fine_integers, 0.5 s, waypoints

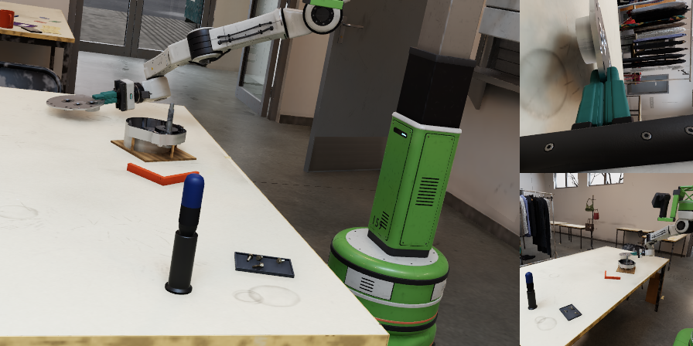R 906 -353 60, 92 34 -18, 17 6 98, 5. Base. Camera 1147 1996 553, -32 -91 -27, -94 29 17
90550,-35315,5953,11279,16168,13489,471,0,0,0

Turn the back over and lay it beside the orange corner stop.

91374,-35190,12836,10013,19637,10349,0,1,1,0
